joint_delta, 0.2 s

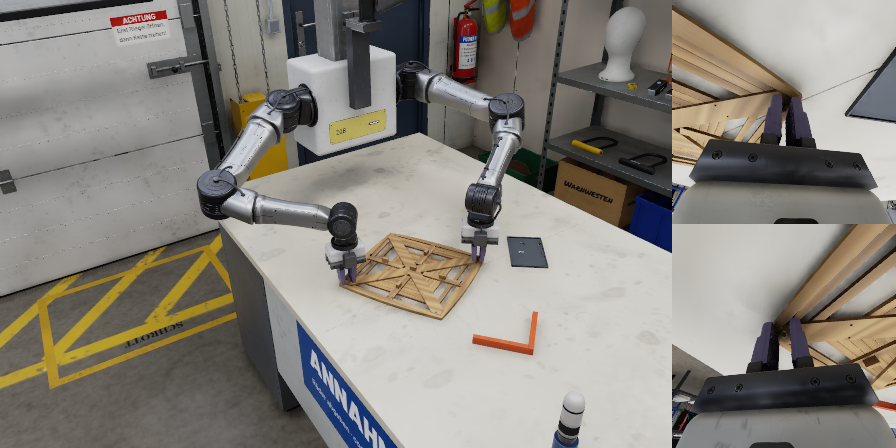R joints 65 56 -84 110 -108 81 67, 466 -281 26, 0 0 -100, 21 98 0, 17. L joints 86 16 -110 75 91 -69 -160, 587 67 30, 0 1 -100, 64 77 0, 9. Torso joints 259. Base. Camera 1524 -851 896, -77 40 -51, 49 87 -6

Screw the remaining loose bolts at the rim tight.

R514500484500505494223500 L502503500505497504508508 B500500500
